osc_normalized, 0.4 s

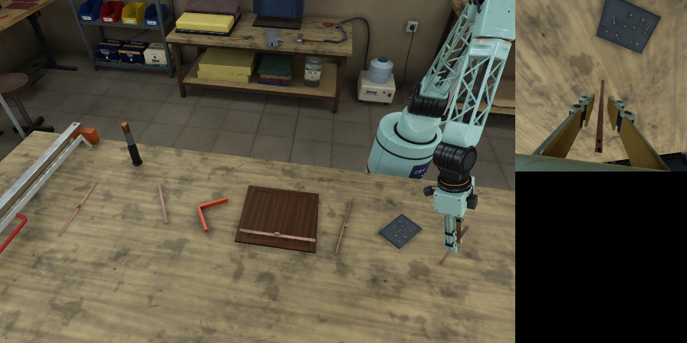R 563 -373 137, 32 14 -94, -39 92 1, 34. Base. Camera 855 -1258 1120, -64 32 -70, 45 89 0

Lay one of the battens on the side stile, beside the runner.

[0.044, 0.024, 0.005, -0.129, 0.335, -0.002, 0.61, 0.000, 0.000, 0.000]
